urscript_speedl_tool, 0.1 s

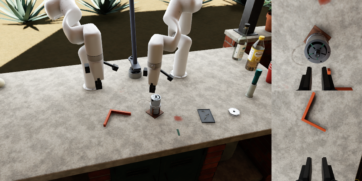R -188 658 920, 0 100 0, 26 0 -97, 17. L 99 745 1005, -1 100 0, -21 0 -98, 17. Camera 930, 0 61 80, 100 0 0

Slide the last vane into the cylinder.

speedl(in_tool([0.001, 0.000, 0.000, 0.00, 0.00, 0.00]), a=5) # right
rq_move(205) # right
speedl(in_tool([0.001, 0.001, -0.003, 0.00, 0.00, 0.00]), a=5) # left
rq_move(206) # left
